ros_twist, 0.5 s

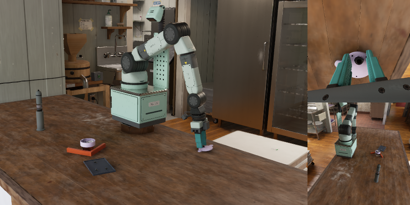R -40 434 22, -8 12 -99, -97 -25 5, 32. Camera 1214 1442 597, -66 -71 -23, -74 68 1

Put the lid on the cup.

twist: {linear: {x: 0.001, y: 0.001, z: -0.001}, angular: {x: 0.00, y: 0.00, z: 0.00}}
gripper: {position: 0.000}
